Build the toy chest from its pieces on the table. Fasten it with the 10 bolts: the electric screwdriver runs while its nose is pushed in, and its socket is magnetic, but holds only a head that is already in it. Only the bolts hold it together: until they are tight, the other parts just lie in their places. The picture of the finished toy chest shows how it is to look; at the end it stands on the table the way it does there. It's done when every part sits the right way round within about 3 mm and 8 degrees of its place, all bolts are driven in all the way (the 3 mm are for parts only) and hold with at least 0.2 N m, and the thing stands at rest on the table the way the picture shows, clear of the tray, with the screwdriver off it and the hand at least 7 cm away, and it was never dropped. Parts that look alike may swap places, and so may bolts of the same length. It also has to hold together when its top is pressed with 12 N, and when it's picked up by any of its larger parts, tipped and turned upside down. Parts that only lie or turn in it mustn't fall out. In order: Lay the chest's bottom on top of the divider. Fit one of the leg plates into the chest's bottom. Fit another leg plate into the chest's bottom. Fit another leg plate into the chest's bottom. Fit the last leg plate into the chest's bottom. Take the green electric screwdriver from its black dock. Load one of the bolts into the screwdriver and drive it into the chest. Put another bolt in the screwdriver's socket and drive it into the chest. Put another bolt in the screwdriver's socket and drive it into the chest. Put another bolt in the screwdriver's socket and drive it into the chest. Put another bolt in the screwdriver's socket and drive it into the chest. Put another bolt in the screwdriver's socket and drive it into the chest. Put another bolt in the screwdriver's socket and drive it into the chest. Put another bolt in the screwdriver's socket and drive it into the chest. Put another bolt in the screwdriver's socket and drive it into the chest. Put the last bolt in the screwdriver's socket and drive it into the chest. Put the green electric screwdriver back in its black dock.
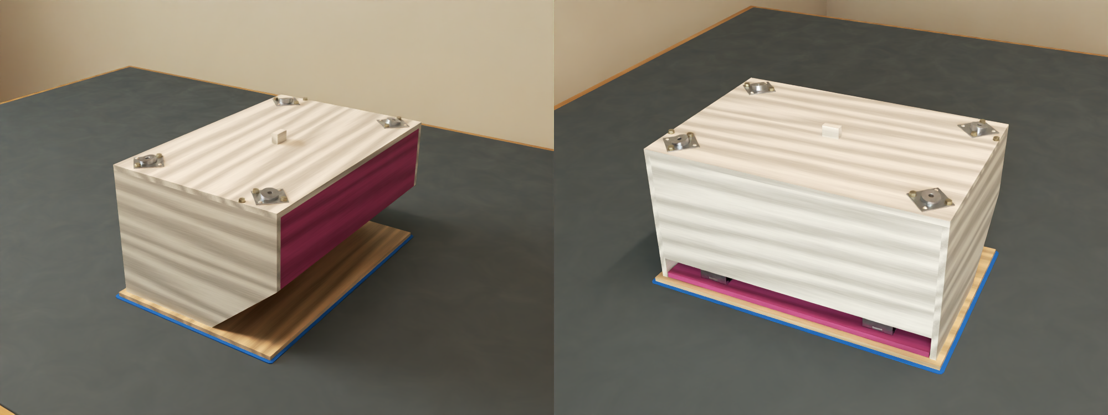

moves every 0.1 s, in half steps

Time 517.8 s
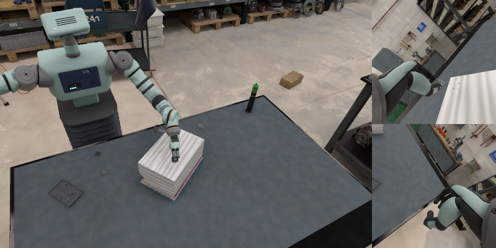C543 R323718380501600500571500430012t515522591i514557591m505537562e266672456 L499731433510593464477538590000t514466603i514454605m506462552e475730537

B500490500
hold
hold
hold
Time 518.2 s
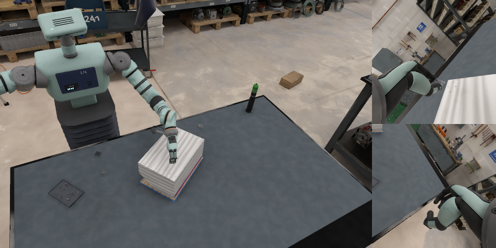C543 R322717379500600500571500430012t515522591i514557591m505537562e263672455 L497732432509593464477538590000t514466603i514454605m506462552e472730536

hold
hold
hold
hold
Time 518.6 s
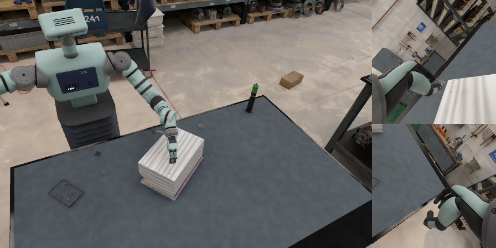C543 R322717379500600500571500430012t515522591i514557591m505537562e263672455 L497732432509593464477538590000t514466603i514454605m506462552e472730536

hold
hold
hold
hold
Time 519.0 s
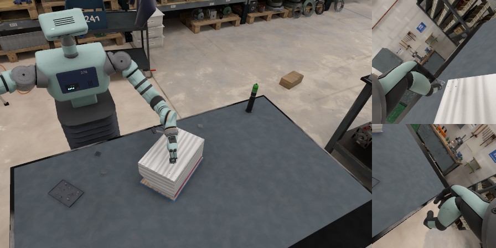C543 R322717379500600500571500430012t515522591i514557591m505537562e263672455 L497732433509593464477538590000t514466603i514454605m506462552e472730536

hold
L498500502
L496508502
L494518502t501490496
L490528500
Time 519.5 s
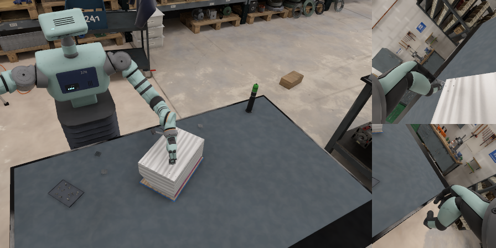C543 R322717379500600500571500430012t515522591i514557591m505537562e263672455 L497734432509593464477538590000t514466603i514454605m506462552e471731536

L488534500
L488534500500502500500
L490528500
L494518500
